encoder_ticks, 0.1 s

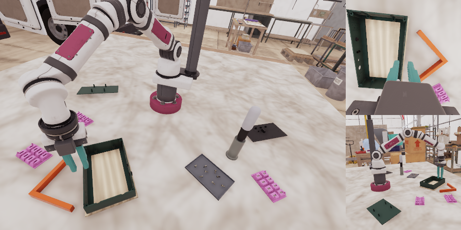R joints 13 52 69 -19 69 -69, 496 -118 848, 0 0 -100, 61 -80 0, 18. Camera 697 155 1258, -78 -12 -62, -23 97 10
2200,2639,2838,1831,2831,1258,18

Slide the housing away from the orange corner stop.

2200,2642,2839,1833,2826,1259,18
